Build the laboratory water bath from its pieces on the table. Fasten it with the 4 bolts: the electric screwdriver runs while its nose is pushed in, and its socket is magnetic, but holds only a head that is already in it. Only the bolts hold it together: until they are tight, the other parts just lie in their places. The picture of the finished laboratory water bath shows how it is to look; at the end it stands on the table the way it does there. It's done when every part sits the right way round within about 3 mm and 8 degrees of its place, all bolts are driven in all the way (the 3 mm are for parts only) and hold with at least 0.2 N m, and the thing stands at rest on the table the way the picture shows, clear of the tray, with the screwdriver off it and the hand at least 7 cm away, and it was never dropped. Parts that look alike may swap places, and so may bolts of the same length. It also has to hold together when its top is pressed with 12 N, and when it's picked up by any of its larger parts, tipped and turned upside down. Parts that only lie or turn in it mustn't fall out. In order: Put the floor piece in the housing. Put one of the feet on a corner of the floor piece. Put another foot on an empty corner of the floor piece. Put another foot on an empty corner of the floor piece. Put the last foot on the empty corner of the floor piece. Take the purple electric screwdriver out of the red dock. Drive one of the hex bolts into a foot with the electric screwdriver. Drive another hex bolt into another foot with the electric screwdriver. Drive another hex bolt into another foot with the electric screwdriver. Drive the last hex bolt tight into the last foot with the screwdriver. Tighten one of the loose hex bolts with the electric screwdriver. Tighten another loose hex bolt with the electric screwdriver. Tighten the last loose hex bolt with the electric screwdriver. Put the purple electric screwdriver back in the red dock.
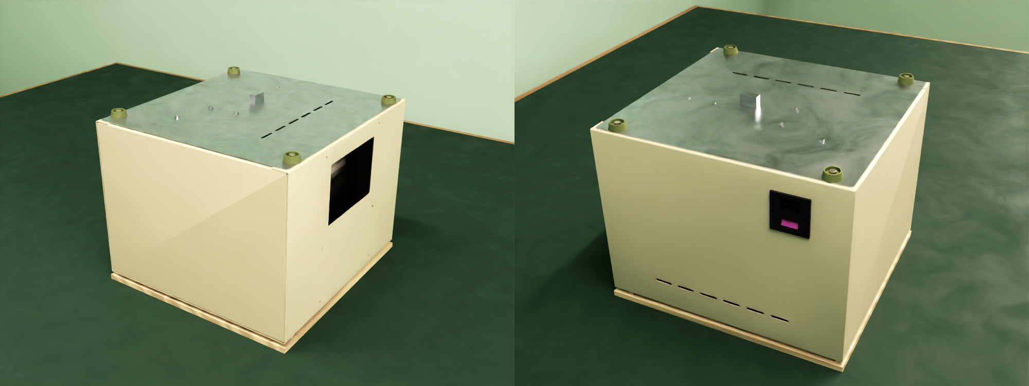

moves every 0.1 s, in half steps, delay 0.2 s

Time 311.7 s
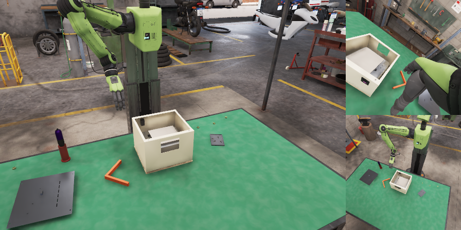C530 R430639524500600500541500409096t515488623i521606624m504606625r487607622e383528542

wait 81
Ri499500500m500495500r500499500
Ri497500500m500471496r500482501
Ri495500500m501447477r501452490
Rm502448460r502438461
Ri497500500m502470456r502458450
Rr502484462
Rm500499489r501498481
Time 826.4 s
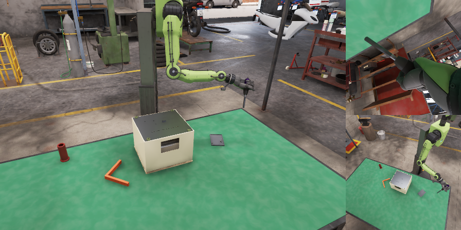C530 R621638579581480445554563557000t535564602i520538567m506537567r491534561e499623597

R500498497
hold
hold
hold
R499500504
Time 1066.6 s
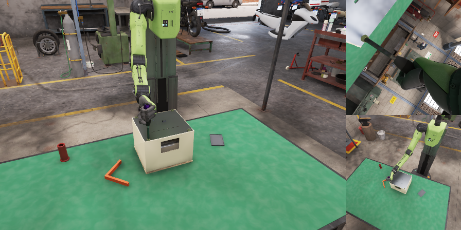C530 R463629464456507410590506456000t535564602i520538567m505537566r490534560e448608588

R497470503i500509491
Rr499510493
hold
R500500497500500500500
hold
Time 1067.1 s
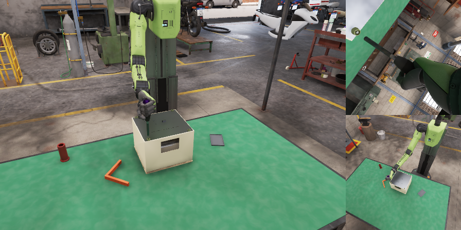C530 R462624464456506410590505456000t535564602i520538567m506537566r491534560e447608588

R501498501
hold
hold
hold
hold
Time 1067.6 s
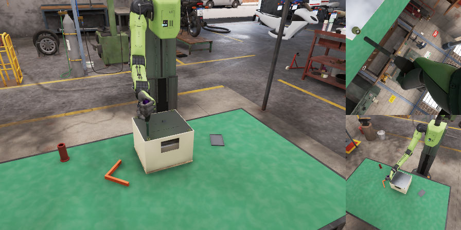C530 R462624464456505410590505456000t535564602i520538567m506537566r490534560e447608588

hold
hold
Ri501508491
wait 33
Rm499509495
hold
hold
hold
Rm500508495
hold
hold
hold
hold
Rm500508494
Ri502508490
hold
hold
hold
Ri501508490
hold
Rm501508495
Ri500508491r500510493
R499496501
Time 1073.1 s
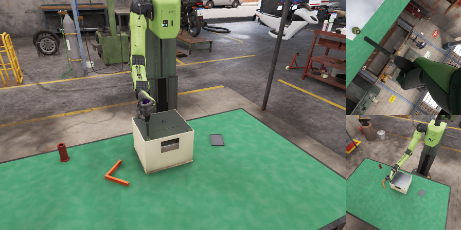C530 R462624464456506410590505456000t535564602i521538567m506537566r491534560e447608588

R482480496497502497500
R459462493493504493500r499510493
R435454494490506493500m499508494
R417460498490506493500
R405470503492506494500i501508490
R400482509494506500500
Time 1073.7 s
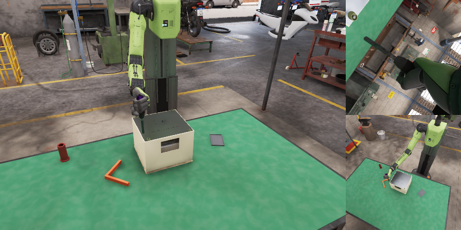C530 R451616463453502412588499453000t535564602i520538567m506537566r491535561e438608588

R398492513497506503500
R399492515497506503500
R401494516500506503500
R404496516501506504500r499510493
R414494515501506504500
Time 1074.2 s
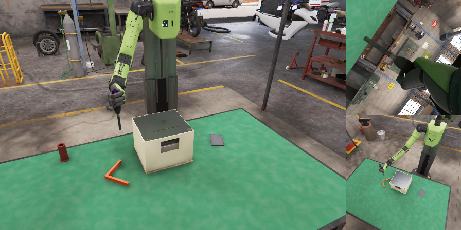C530 R427613466448498414586496448000t535564602i520538567m505537566r491535560e424608592

R429496514501504504500
R459496507
R486498503501502501500
hold
hold
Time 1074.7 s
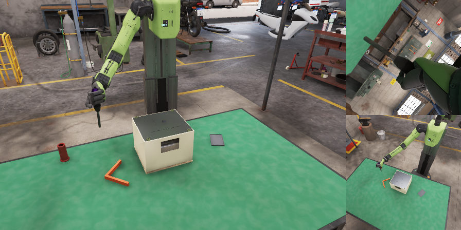C530 R406612470445496417583500445000t535564602i520538567m505537566r491535560e411605596

hold
R499498501 B500500497
R483498506 B500500484
R450498515503504500500 B500500466
R421498528506506500500 B500500455
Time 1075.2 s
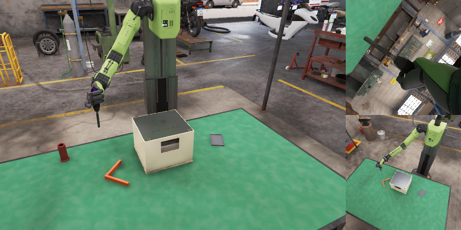C530 R405612469444496417583500444000t535564602i520538567m505537566r491535560e411605595

R426496531504504499500 B500500456
R473498515 B500500469
R534500489500498500500m501508495
R578498465497496500500
R582498461497496500500
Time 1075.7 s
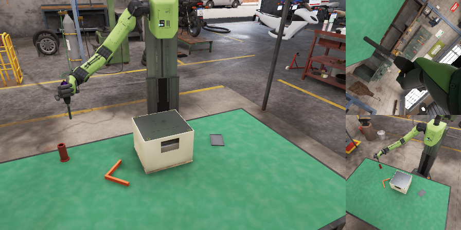C530 R364612489431498428572501431000t535564602i520538566m505537566r491535560e394602610

R551500478r498510493
R517500497499498499500
R500498506m499508495
Ri500508491r499510493
hold
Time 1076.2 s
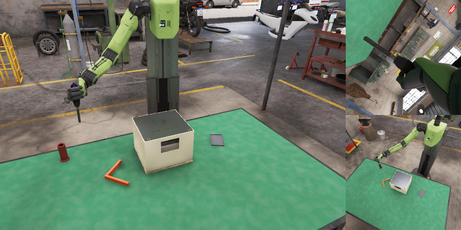C530 R379612481433496425575500433000t535564602i520538566m506537566r490534560e401605605

hold
hold
R499498501
R499502501i501508491r500510493
R501512501e500514500
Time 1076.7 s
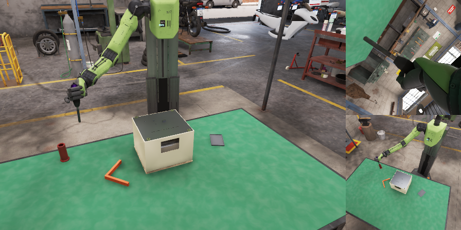C530 R379612481434496425575500434000t535564602i520538567m505537566r490535561e401605606

R504524501e499528501
R504534501e499538501
R501542501e499546501
R500550503e499554501
R500556503e497564503
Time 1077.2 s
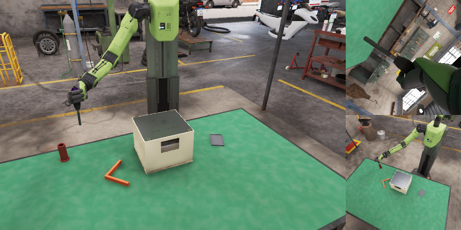C530 R379618481433496425575500433000t535564602i520538567m505537566r491535561e401612605

R501564501e497572503
R503568500m501508494e496584501
R503570500e491594503
R500568500e489604506
R500566500e484612507
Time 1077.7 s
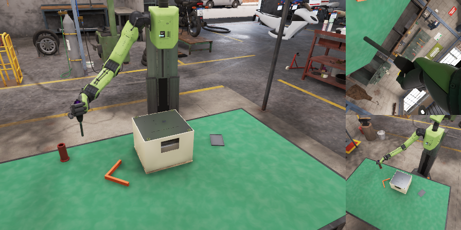C530 R379636481434497425575500434000t535564602i520538567m506537566r491535561e403625605

R500562500e482618507
R501556499i501508491e480620508
R501552499m499508495e477620508
R500542497e476616510
R500530497r499510493e476606510
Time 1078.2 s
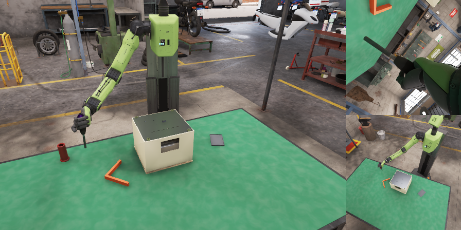C530 R379653482434497425575500434000t535564602i520538567m506537566r491535561e404638604

R500518497e476592510
Re479574510
Re482554507
Re487536504
Re494518503
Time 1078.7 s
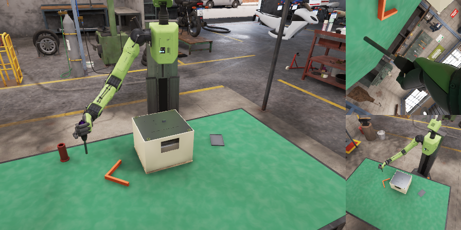C530 R379660482434497425575500434000t535564602i520538567m505537566r491535561e403648605

Re497510500
Rm500508494e497514500
Re496514501
Re496514501
Re496514501
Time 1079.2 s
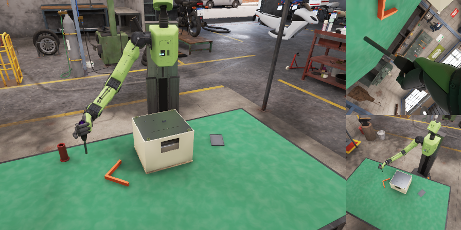C530 R379659481434497425575500434000t535564602i520538567m505537566r491535561e402650605

Re496514501
Re496514501
Re496514501
Re496514501
Re496514501
Rr498509493e496514501
R496494501
R476482501501504496500
R453468501501506493500
R438458502500508492500
R428454506500512489500r500510492
R425452509500512489500
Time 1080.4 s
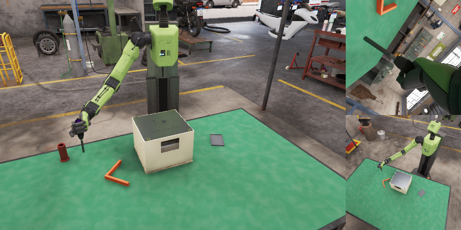C530 R371655481431499428572497431000t535564602i520538567m505537566r490534561e397647605

R425458512501514493500
R422474518506514497500
R426494525508514500500
R443516528511510506500r499510493
R463528525513506507500
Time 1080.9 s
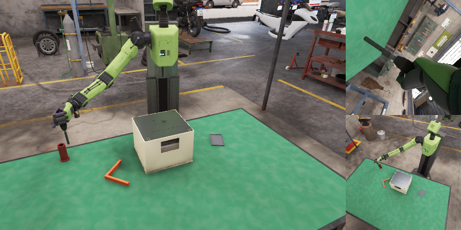C530 R352646484423504436564494423000t535564602i520538567m505537566r491534560e389640605

R477528520510504504500m501508495
R486520514508504503500
R494510508
hold
Rm500508495
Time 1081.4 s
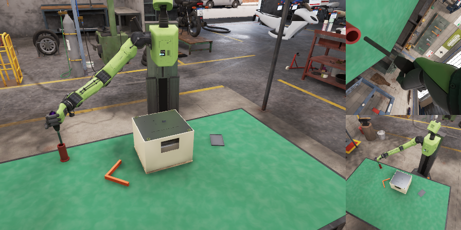C530 R341652491419506442559505419000t535564602i520538567m506537566r491534560e386639608

hold
Rm499508495
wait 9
R501504501
R496526504500498500500
R489550506
R491566506500498500500
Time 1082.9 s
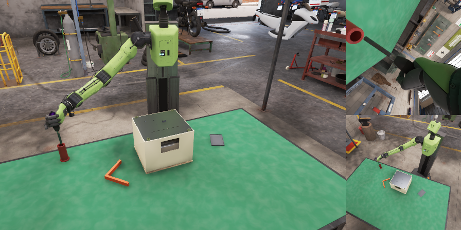C530 R341653491419506442559505419000t535564602i520538567m505537566r490534560e386639608

R499568501
R503566500
R503558503
R503546503501502499500
R501534501
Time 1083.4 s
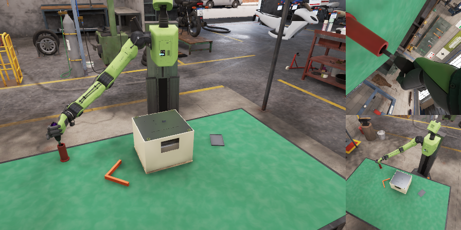C530 R339671491420505440560505420000t535564602i520538567m505537566r490534560e393641600

R501522501500502497500
R503520503501502499500
R501520501
hold
R501520501r499510494
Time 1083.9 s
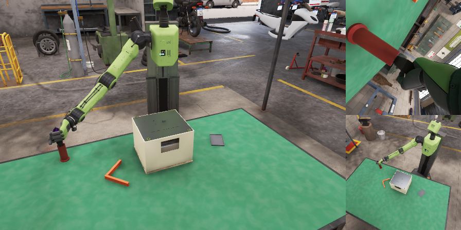C530 R340676492419505442559504419000t535564602i520538567m505537566r490534560e396639596

Rm501508494
Ri501508490
hold
R501522501
R501526501504502501500
R500528500506504503500
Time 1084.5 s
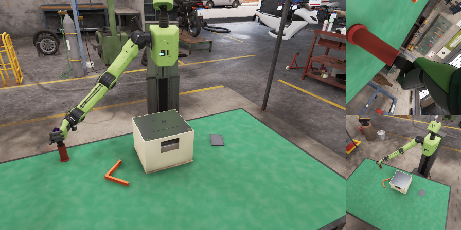C530 R340676492419506442559504419000t535564602i520538567m506537566r490534560e396639596

R501528496m500508495
R506528494
R509530497501500501500r500510493
R508530503501496501500
R504530510
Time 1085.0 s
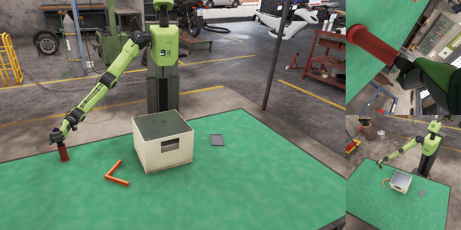C530 R340676491419506442558505419000t535564602i520538566m506537566r490534560e397639596

R496530510
R489530511
R484530510503504503500
R482528504504508504500r499510494
R482528501506508506500e519466453
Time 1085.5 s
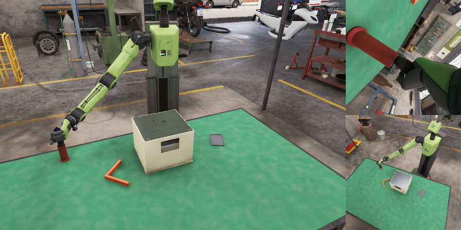C530 R340676492419507442559503419000t535564602i520539566m506537566r491534560e396639597

R487526498506506506500
R494526497
R500526497501500507500
R506526497500498508500i501508491m500508495
R500526503500496508500
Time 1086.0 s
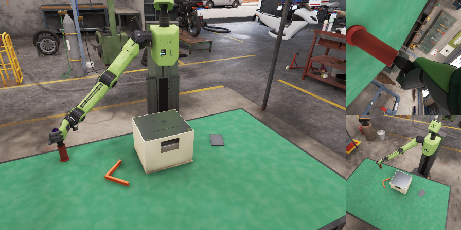C530 R339676491417509445555504417000t535564602i520538566m506537566r490535561e398636593

R496528507500498506500
R496532504
R499536504
R499536504
R496536504
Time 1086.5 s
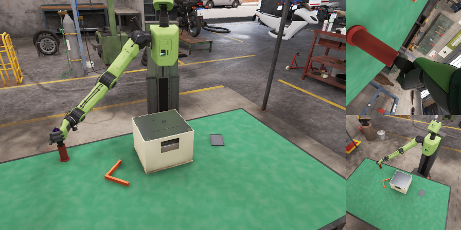C530 R340676492418507443557504418000t535564602i520538567m505537566r490534560e397638595

hold
hold
R497536503503502506500i500503497m500501499r500503498
Rt499498503i500500504m500501501
Rt499486513i500499527m500499513r500500504
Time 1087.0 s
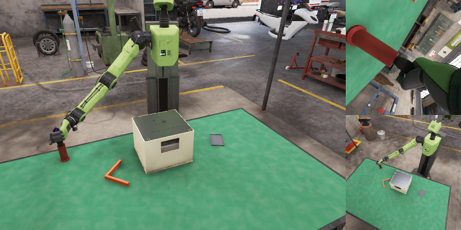C530 R340676492418507443557503418000t535564602i520538567m505537566r490534560e397639595

R496536504t492460523i502521552m500520544r499506532
Rt488443519i503559552m499547554r498534556
Rt486449509i502563530m499566540r497569551
Rt488464499i499543504m499544515r498560527
Rt491480496i499517497r500534504
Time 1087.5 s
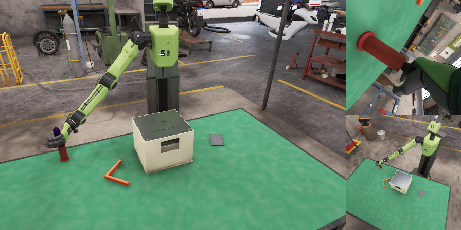C530 R339681491418507443557506418060t524509627i522588628m505579624r488566619e398638593

Rt494489497i499507498m500511499r500514498
Rr500509498
R504502501497498503500
R523498509491486508500
R542494517487476515500e488546556
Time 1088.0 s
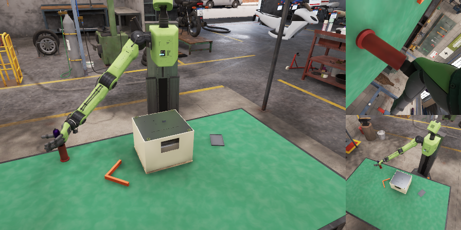C530 R340681492418505443557505418096t515488623i521605624m504606626r487606622e399637592

R554492526484472515500
R561488530483470514500
R566490536486468514500
R563482542486468514500
R551472543486470514500
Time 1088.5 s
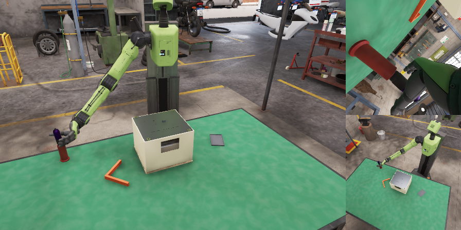C530 R353678497434488426574504433096t515488623i521605624m504606625r487607621e396646605

R541466539487474513500
R531472529490480510500
R522482520493486507500
R513490510
hold
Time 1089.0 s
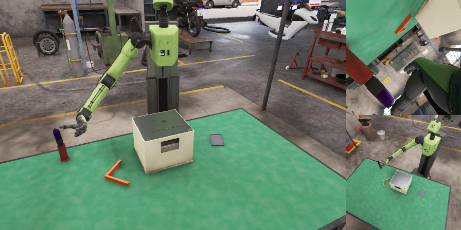C530 R366670506455473415587507452096t515488623i521605624m504606625r487607621e389649622

R500500500
hold
hold
hold
hold
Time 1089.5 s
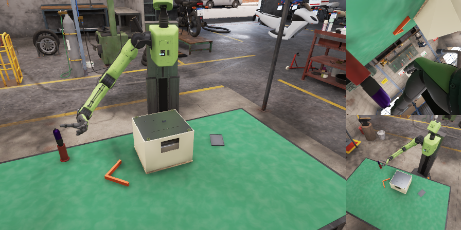C530 R366670506456472415588507452096t515488623i521605624m504606625r487607621e388649622

hold
hold
hold
hold
hold
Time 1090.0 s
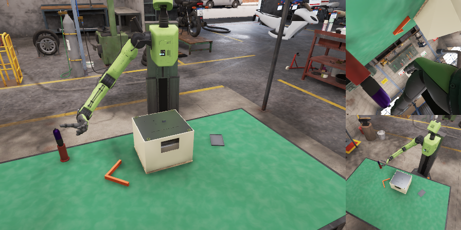C530 R366670506456472415588507452096t515488623i521605624m504606625r487607621e388649622

done
